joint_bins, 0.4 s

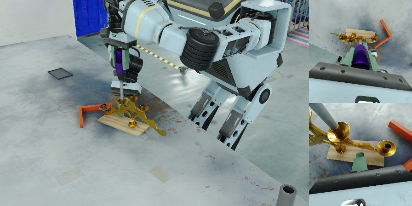R joints 79 28 -76 113 26 -61 42, 502 10 786, 52 48 -71, 67 -74 0, 0. L joints 120 17 -73 90 90 -107 -89, 511 48 1002, 1 0 -100, 30 -95 0, 36. Torso joints 376. Base. Camera 1000 1012 1442, -48 -73 -48, -84 54 1

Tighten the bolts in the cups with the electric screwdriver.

128 128 128 128 128 128 128 0 128 128 128 128 128 128 128 1 128 128 128 128
